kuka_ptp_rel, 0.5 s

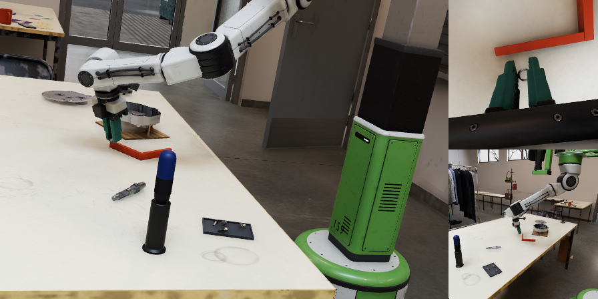R joints -42 59 100 74 -81 -80 -70, 759 -77 49, -26 -18 -95, -58 81 0, 16. Torso joints 506. Base. Camera 1056 1662 553, -33 -90 -27, -94 30 17

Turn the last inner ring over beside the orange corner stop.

PTP_REL {A1 7.82, A2 -3.80, A3 -6.80, A4 -24.44, A5 -13.33, A6 -9.37, A7 18.88}
GRIP(13.8)
